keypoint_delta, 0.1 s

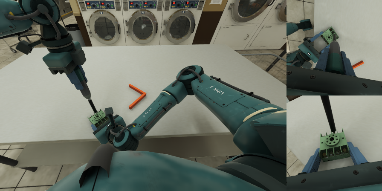R -189 434 257, -65 45 61, 68 0 73, 65. L -219 244 299, 2 100 0, 2 0 100, 28. Base. Head -17 46. Camera 454, 0 72 70, 100 0 0

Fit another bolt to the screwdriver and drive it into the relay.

R500504501507502505493502491 L500501500499499472500499529 B500500500
